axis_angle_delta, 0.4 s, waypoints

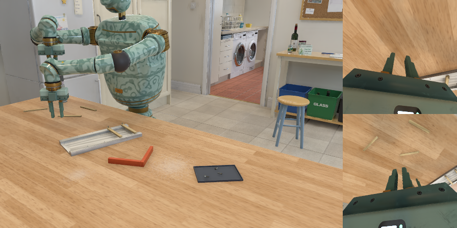R 487 -97 998, 1 0 -100, -63 78 0, 13. L 594 57 830, 0 1 -100, -70 72 1, 28. Base. Camera 1311 1215 1286, -76 -56 -33, -59 81 1

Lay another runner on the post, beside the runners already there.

right position: -3.0 -7.4 -3.0; rotation: -0.43 0.63 0.64 0.7
left position: -5.2 -4.4 -0.4; rotation: -0.01 0.01 -1.00 40.4
base: 0.0 0.0 0.0
